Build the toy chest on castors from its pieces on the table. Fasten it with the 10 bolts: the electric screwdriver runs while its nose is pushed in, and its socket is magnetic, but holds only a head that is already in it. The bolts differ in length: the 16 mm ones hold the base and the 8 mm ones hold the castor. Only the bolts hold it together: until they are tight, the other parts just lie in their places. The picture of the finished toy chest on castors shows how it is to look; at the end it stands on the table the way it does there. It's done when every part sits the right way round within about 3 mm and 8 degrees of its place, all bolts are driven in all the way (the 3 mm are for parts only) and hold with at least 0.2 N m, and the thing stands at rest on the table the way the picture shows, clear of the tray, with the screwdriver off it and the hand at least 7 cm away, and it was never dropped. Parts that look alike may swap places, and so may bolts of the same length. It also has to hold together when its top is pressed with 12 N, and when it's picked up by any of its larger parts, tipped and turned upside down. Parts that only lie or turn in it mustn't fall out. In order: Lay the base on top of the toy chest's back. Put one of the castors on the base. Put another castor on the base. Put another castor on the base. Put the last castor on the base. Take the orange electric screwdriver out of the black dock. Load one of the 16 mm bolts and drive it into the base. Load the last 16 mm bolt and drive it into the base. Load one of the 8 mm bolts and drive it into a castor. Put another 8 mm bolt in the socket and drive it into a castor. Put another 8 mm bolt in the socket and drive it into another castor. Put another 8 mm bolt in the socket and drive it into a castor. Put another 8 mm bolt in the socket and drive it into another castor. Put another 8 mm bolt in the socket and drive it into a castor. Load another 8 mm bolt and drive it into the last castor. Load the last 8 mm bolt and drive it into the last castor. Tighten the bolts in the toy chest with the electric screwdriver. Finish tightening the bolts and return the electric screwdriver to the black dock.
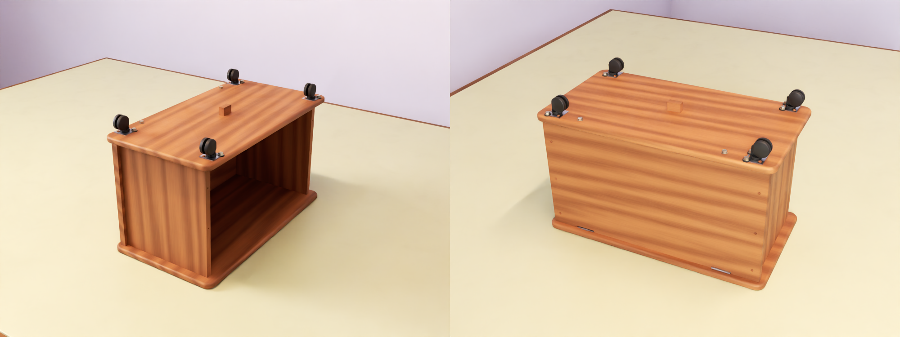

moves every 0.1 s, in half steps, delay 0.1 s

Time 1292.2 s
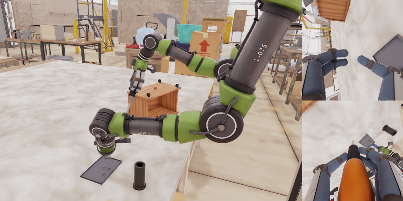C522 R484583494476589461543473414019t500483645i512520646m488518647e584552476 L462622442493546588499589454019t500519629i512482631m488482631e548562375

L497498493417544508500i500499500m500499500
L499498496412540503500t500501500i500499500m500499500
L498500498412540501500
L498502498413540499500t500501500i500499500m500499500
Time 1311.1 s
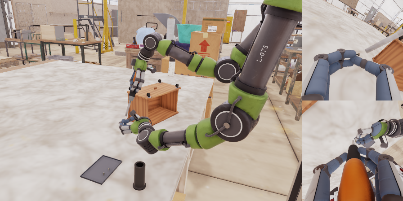C522 R484583494476589461543473414019t500482645i512520646m488517647e584552476 L474619475429524566556463574000t500504629i512498630m488496631e559564379

L509504518507496475500i500499500m500501499
L508494510
hold
L504494499t500499499m500502499
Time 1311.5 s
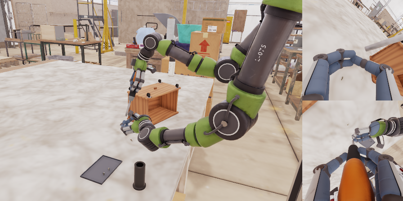C522 R484583494476589461543473414019t500482645i512520646m488517647e584552476 L475621478432532566548452573000t500504629i512497630m488496631e559564380

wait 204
Rm500484494
hold
hold
hold
hold
hold
hold
hold
hold
hold
hold
hold
hold
hold
hold
hold
hold
hold
hold
hold
hold
hold
hold
hold
hold
hold
hold
hold
hold
hold
hold
hold
hold
hold
hold
hold
hold
hold
hold
hold
hold
hold
hold
hold
hold
hold
hold
hold
hold
hold
hold
hold
hold
hold
hold
hold
hold
hold
hold
hold
hold
hold
hold
hold
hold
R495492503 L504500501497500495500
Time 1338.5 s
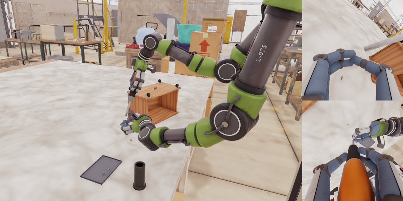C522 R484583494476589461543473414019t500482645i512520646m488517647e584552476 L475620478432532566548452573000t500504628i512497630m488496631e559564380

R484486507 L508504502490498488500
R467476512 L512512502481494474500t500501500i500499500m500501499
R450466517 L515516505473492462500t500505501i500495501m500497500
R439460521 L518518503466488453500t500506501i500494501m500495500
